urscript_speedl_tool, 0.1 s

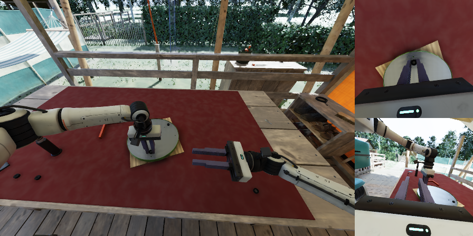R 65 391 211, -100 -1 9, 9 0 100, 32. L -136 531 319, 0 100 0, -100 0 -5, 19. Base. Camera 592, 0 69 72, 100 0 0

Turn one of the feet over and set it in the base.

speedl(in_tool([0.000, 0.000, 0.000, 0.00, 0.00, 0.00]), a=5) # right
rq_move(191) # right
speedl(in_tool([0.005, 0.003, 0.004, 0.00, 0.00, 0.00]), a=5) # left
rq_move(228) # left
set_base([0.000, 0.000, 0.00])
